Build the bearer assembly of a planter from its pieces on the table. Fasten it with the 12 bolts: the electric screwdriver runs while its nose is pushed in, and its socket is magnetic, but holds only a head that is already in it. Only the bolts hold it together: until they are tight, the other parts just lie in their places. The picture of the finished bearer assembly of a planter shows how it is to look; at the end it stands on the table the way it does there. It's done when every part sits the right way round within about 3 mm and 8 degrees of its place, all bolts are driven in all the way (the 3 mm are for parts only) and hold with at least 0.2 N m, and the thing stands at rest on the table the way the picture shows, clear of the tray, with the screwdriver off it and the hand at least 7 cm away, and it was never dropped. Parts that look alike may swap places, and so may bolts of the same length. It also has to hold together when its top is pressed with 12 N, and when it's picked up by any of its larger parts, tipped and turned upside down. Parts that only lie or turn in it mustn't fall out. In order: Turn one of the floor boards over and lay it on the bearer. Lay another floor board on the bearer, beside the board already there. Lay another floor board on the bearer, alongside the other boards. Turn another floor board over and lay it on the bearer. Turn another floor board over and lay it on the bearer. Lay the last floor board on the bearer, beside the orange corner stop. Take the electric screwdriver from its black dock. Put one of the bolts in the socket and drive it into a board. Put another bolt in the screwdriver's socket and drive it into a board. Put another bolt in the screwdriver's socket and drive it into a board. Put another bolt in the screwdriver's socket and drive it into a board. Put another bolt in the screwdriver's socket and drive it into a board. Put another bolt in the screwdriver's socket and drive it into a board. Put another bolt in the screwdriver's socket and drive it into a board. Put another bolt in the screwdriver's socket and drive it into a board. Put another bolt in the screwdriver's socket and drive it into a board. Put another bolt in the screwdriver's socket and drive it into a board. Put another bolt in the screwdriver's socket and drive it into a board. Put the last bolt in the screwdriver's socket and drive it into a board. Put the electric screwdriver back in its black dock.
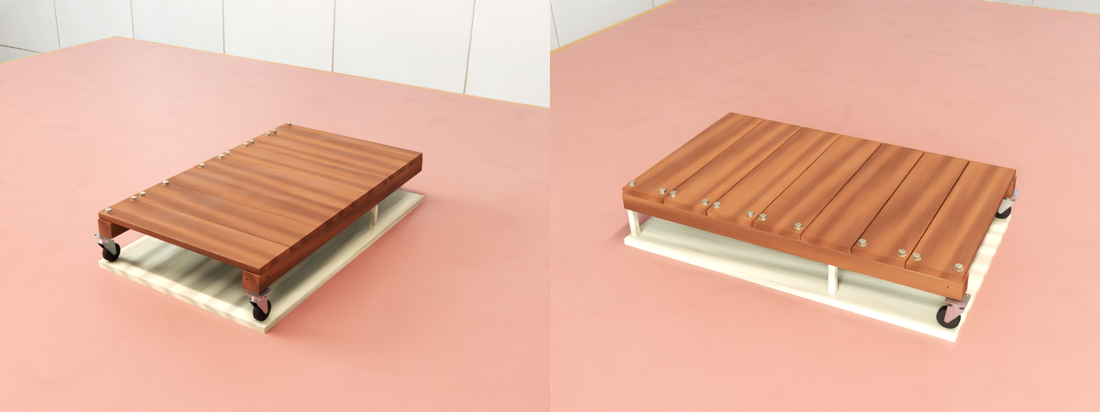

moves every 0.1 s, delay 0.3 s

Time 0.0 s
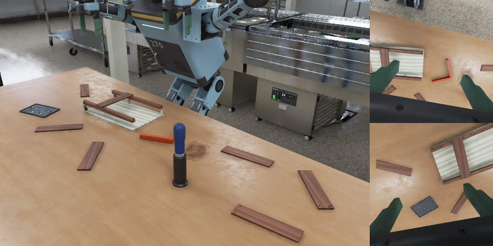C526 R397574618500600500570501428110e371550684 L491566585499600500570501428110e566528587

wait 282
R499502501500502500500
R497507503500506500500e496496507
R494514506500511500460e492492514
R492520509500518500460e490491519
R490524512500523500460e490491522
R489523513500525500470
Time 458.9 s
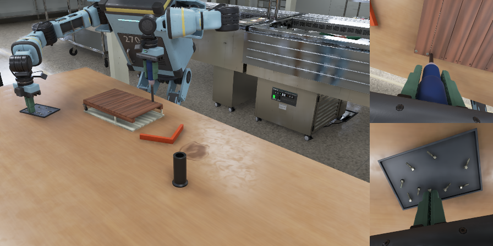C526 R330651589499600501588501452002e329582664 L464613586501600500421501561034e540554592

R501487500
hold
R500500500
hold
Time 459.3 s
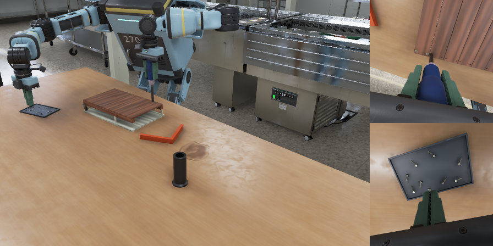C526 R330643588499600501588501452002e328579664 L464613586501600500421501561034e540554592

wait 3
R500500499
R499496499 L499502500499500499500
R500491499500500499500 L498497501499500497500
R512492501499503493500 L493497501498500493500
R526496503499507487500 L488499502497500489500
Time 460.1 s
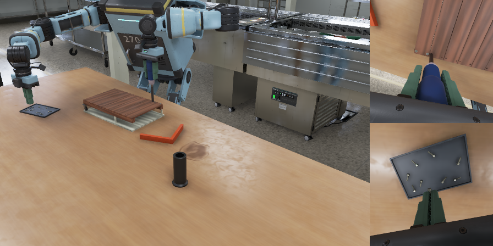C526 R330642589499600501588501452002e328578665 L464613586501600500421501561034e540554592

R532499504499510483500e495506508 L485500503496500485500
R534501505500510482500 L483501503495500484500
R534501506501510482500 L483502503496500484500
R534500506502511482500 L483504504496500484500
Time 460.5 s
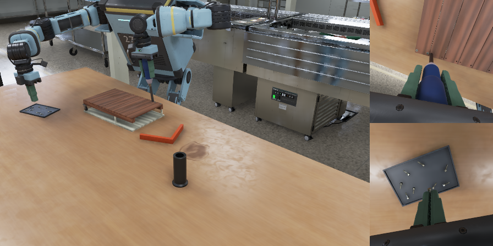C526 R337639589513599500583489446002e326578666 L460612587515599497421514560034e532552589

R533497506502511482500 L486503503497500487500e458494498
R533497506503510482500 L491503502497500491500e469491501
R532496506504510482500e497513507 L495500502499500495500
R531497505505511482500 L498497501e493491503
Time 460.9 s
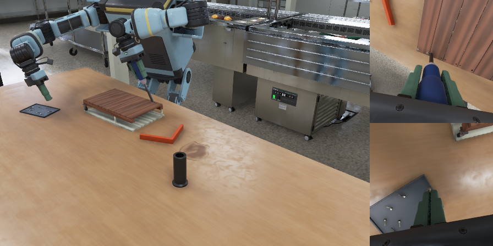C526 R352639591538592497568470433002e325583670 L453614588538592491428536559034e509549585

R531496506507511482500 L499491500501500502500
R531489504507511482500 L497481500501500506500
R531493507508510482500 L494476502502500506500
R530492506509510482500 L486469503501500505500
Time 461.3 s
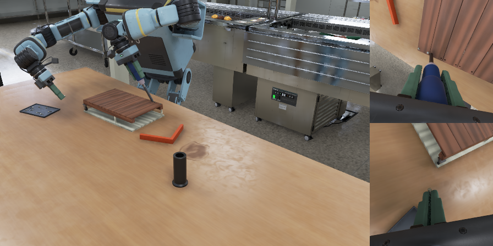C526 R366638594561579494546459421002e323589674 L451613588544589489430542558034e501546585

R528491505510510482500 L475467507501500507500
R527490504510510482500e502511506 L465469510502500510500
R526489504510509483500 L460473511503500512500
R524489505511509483500 L457476511503500514500
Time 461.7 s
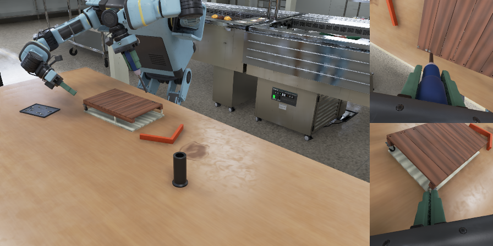C526 R380634596579561492521461410002e324595677 L446602589536593491427534559034e503541587

R524490505512508483500 L456479511503500514500e483493504
R523489504513508483500 L456479511503500514500
R523489504513508483500 L459482510503500512500
R524491504513507484500 L463486509503500510500
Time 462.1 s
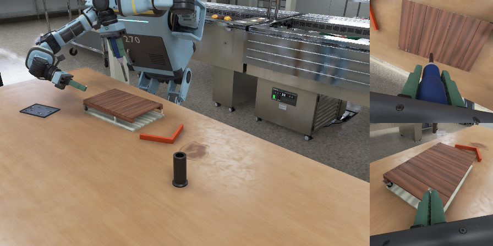C526 R391629598591540488499474403002e325600680 L428591594517598495422517560034e497536589

R523493502510505488500 L474494507501500506500
R522497500507503492500 L487502504
R517500499 L495507502
R511501499501500498500 L499507501
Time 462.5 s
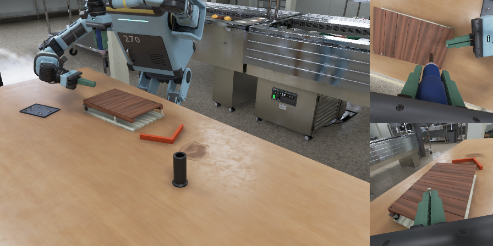C526 R401625600597520484485495401002e327606683 L411584599501600500420501561034e488535590

L500506501
R501500500 L499504500
L499502500
L500502500
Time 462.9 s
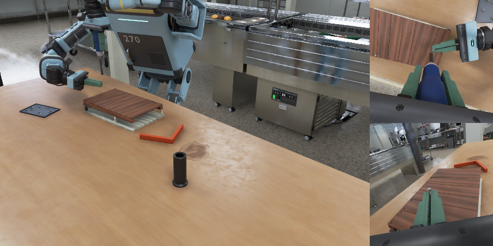C526 R408625599597515483483501401002e329610682 L409587600501600499420501560034e485536591

hold
hold
hold
hold
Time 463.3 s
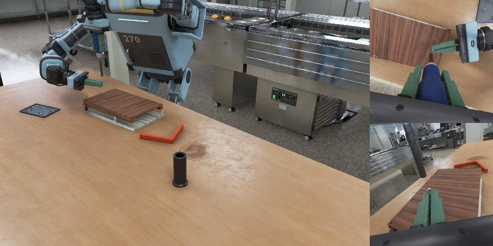C526 R408625599597515483483500401002e330610682 L409588600501600499420501560034e485537590

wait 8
L500499501
hold
hold
hold
L499501499
L496505498
L495508497
L497509498
L499509500
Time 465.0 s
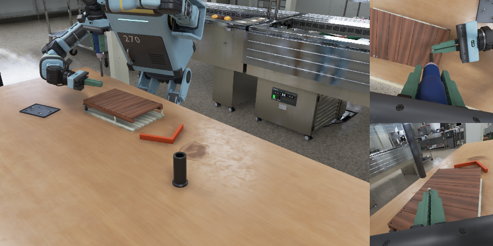C526 R408625599597515483483500401002e330610682 L409588600501600499420501560034e485537590

L500507501
L500504500
L500505500
L500506500
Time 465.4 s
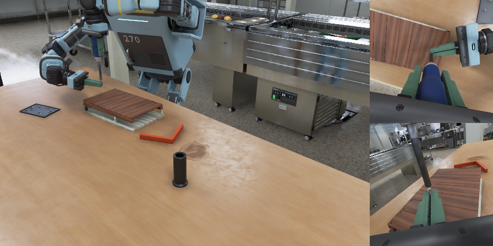C526 R408625599597515483483500401002e330610682 L407592599501600499420501560034e484539590

L500506500
L500505500
hold
hold
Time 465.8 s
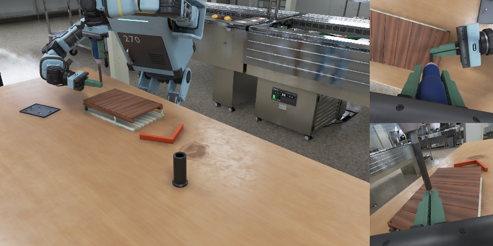C526 R408625599597516483483501401002e330610682 L407594599500600499420501560034e484540590

L501499500
L501496500
hold
R500500500500500500500 L500500501500500500500
